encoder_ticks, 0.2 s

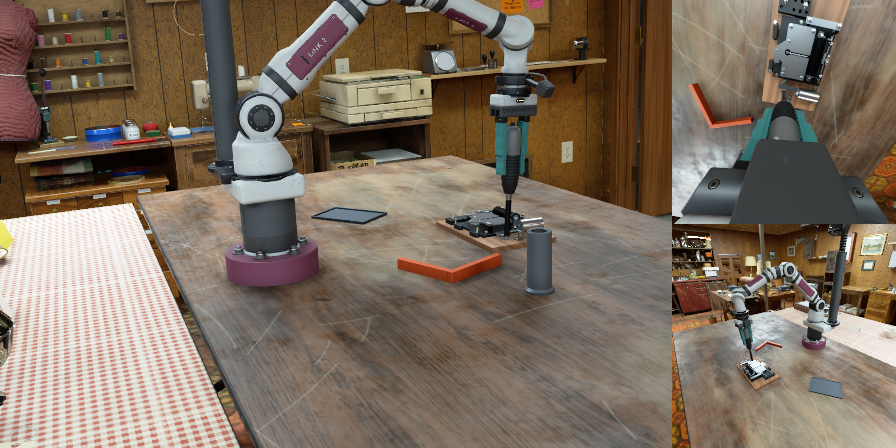R joints 8 41 77 -23 78 -126, 459 -68 150, -7 0 -100, 99 11 -7, 32. Camera -315 -1402 450, 29 92 -25, 95 -32 -7
2139,2515,2923,1787,2937,614,32

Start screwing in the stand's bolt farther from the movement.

2140,2490,2967,1805,2897,625,0
